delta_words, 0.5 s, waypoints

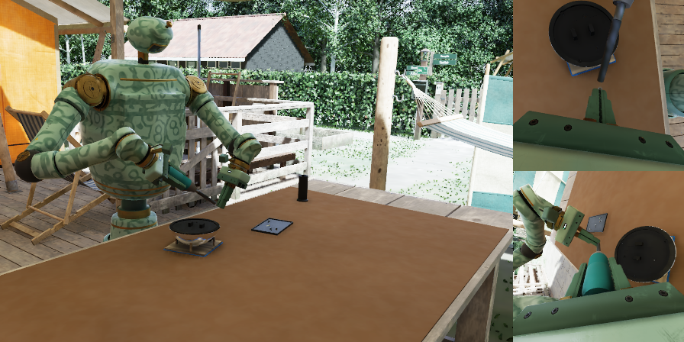R -218 323 1397, 64 59 50, 10 57 -81, 37. L -102 420 1491, -38 87 -30, -62 0 79, 2. Base. Camera 522, 1 20 98, 100 -3 0

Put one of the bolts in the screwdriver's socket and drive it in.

R right 9 down 10 away 10 tipaway 0 close 10 L up 2 away 1 close 1
